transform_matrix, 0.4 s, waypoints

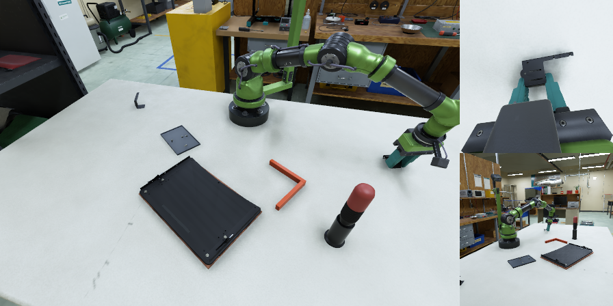R 490 255 19, -18 8 -98, 41 91 0, 32. Camera 678 -441 542, -65 33 -69, 47 88 -2
matrix: -0.895 0.409 -0.179 0.490 0.402 0.912 0.075 0.255 0.194 -0.005 -0.981 0.019; gripper: 0.032

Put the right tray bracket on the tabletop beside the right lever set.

matrix: -0.895 0.408 -0.180 0.490 0.401 0.913 0.075 0.255 0.195 -0.005 -0.981 0.022; gripper: 0.026
